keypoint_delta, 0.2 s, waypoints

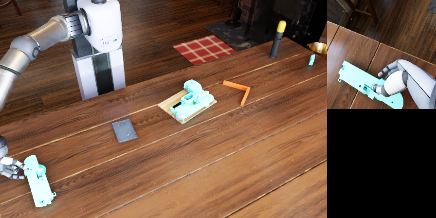R -475 836 600, 86 48 -15, -51 81 -30, 14, tips 12 21 104, 13 58 105, 5 37 62, -8 34 56. Base. Camera 884, 1 67 74, 100 -1 0

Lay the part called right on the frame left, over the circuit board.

R514515491497504498501497501t500500500i500500500m500500500r500500500 B500500500
